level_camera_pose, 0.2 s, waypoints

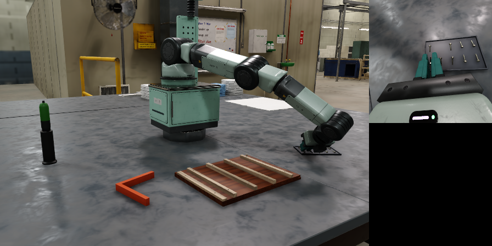R 463 345 1099, -6 57 82, 100 0 8, 11. Camera 371, 0 22 97, 100 0 0
R616586525494557582600500508011

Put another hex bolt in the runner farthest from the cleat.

R616587525
